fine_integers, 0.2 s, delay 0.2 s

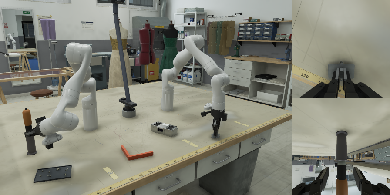R 259 -690 135, -88 -23 -42, 26 -97 0, 59. L 626 219 35, 0 0 -100, -45 90 0, 7. Camera 1424 -866 599, -78 56 -27, 58 81 0
25883,-69040,13530,25192,3283,-16044,5851,62572,21928,3463,-7190,30579,-37,735

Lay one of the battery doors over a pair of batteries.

25874,-69049,13533,25193,3283,-16043,5852,62162,21628,5713,-7187,30580,-48,834
